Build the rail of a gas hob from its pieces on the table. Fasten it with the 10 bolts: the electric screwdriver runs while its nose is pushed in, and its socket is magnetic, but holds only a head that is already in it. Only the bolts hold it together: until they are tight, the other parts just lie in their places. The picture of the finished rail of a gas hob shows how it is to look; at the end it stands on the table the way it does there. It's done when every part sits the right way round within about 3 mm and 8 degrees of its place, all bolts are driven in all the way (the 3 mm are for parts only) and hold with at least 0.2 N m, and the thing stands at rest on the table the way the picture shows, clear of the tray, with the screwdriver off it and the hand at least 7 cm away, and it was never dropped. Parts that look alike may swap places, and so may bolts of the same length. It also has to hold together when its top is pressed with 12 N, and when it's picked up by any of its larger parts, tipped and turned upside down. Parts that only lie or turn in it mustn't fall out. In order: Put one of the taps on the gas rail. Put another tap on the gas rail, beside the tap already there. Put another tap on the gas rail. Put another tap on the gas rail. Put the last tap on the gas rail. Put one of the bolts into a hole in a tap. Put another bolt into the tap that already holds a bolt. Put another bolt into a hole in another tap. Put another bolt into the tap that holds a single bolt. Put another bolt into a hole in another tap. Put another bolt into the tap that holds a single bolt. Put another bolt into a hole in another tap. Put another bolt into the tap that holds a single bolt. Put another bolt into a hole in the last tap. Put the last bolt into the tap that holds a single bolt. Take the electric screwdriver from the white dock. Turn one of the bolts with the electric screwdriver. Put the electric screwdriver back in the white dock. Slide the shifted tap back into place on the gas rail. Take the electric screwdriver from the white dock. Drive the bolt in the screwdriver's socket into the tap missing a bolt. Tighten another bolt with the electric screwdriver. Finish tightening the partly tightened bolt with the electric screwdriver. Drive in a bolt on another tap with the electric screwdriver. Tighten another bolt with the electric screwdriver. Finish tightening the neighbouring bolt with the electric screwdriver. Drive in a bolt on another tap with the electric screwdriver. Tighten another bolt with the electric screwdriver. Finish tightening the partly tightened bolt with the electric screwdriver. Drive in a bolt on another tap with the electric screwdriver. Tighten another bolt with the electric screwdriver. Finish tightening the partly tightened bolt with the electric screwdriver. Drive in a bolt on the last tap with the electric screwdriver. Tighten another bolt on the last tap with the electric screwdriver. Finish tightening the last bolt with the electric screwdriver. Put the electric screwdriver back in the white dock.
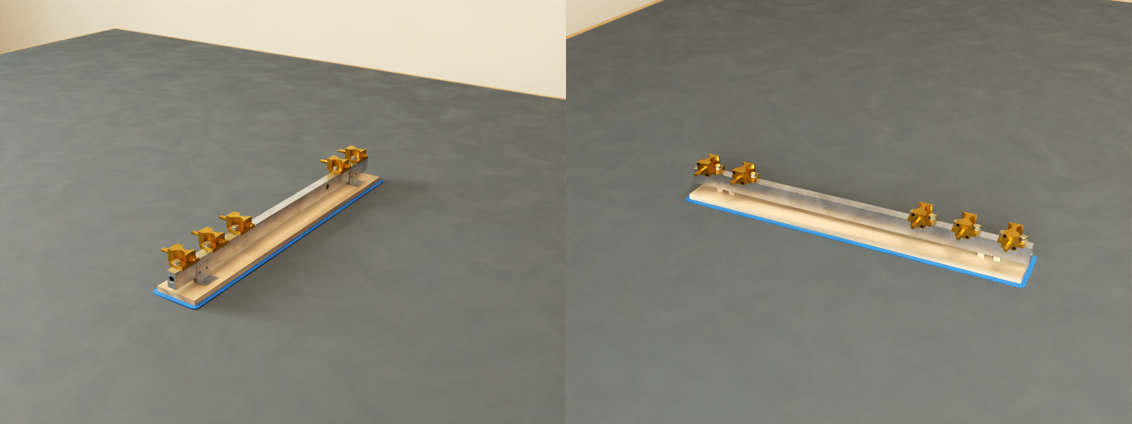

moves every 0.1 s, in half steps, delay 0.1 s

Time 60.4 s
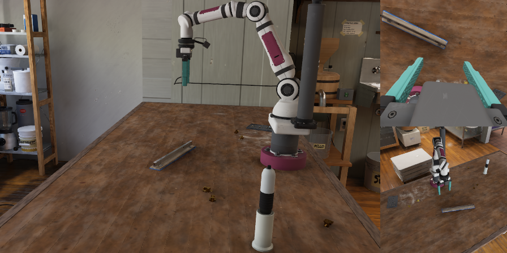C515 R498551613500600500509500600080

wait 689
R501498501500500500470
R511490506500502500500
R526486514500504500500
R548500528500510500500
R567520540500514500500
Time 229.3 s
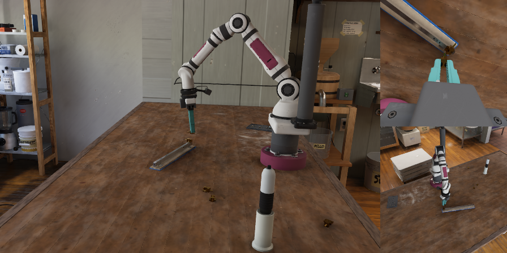C515 R505601608512599501493500600011

R473512476499568501500
R476516482499550501500
R484522487500528500500
R491518494
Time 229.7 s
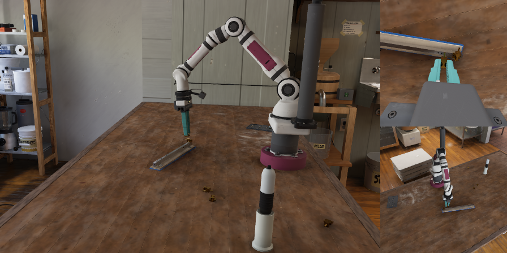C515 R500604604511599496540500592011

hold
hold
hold
hold
hold
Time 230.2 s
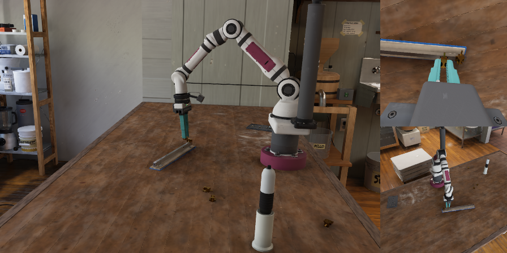C515 R499605604511599496542499591011

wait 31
R500508500
R501518501
R501520501
R500518500
R499514501
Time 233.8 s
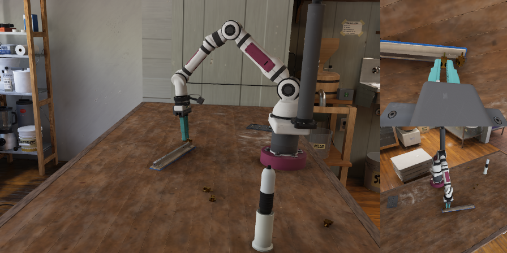C515 R499608604511599495542500591011

R499512501
R499508501
R499506499
hold
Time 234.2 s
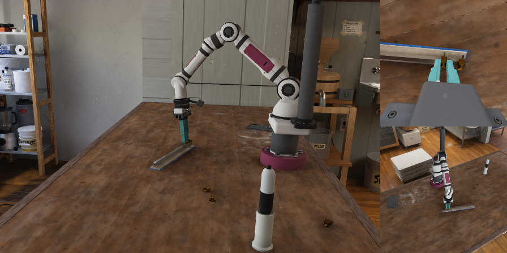C515 R499611604511599495542499591011

hold
hold
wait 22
R499504499494500492500
R499504499491500483500
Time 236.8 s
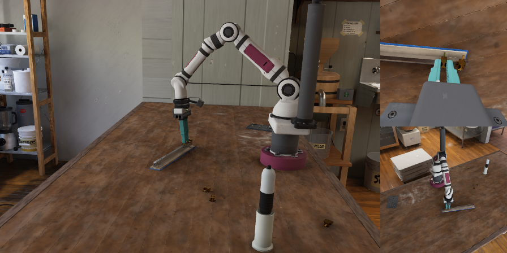C515 R499611604512599495542499591011

R500504500493500485500
hold
hold
R503504500
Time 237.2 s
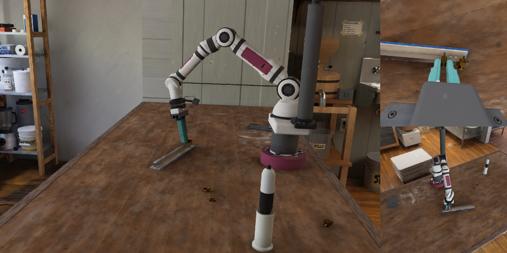C515 R499611604520597491542500591011

R504504501501500504500
R504504501503500506500
R504504501504500504500
R506504500
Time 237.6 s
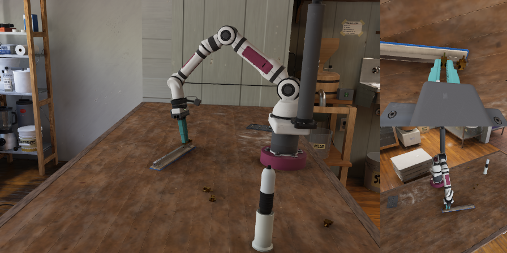C515 R499611604517598492542500591011

R504504499501500501500
R503506497
R504506496
R503506494
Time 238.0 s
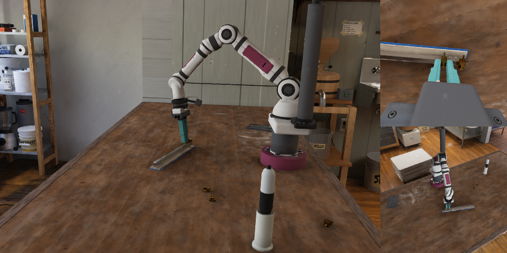C515 R499611604516599494542499591011

hold
R503506494499500501500
R503504497
R506504500499500501500
